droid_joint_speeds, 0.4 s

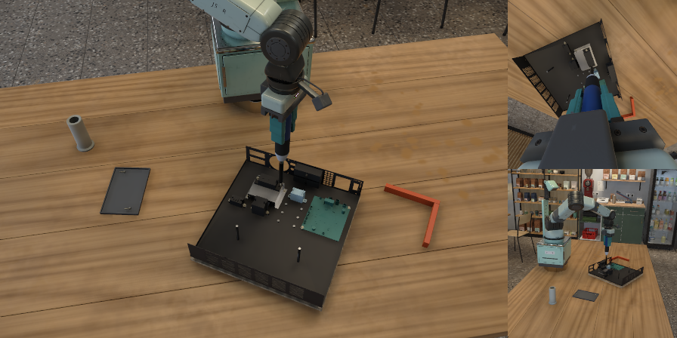R joints 53 56 79 118 -63 66 -172, 414 -19 241, 0 0 -100, -75 67 0, 32. Camera 1050 -164 892, -64 8 -76, 15 99 -2

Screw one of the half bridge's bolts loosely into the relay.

[0.00, 1.06, 0.80, -0.01, -0.67, 1.14, -0.01, 0.99]
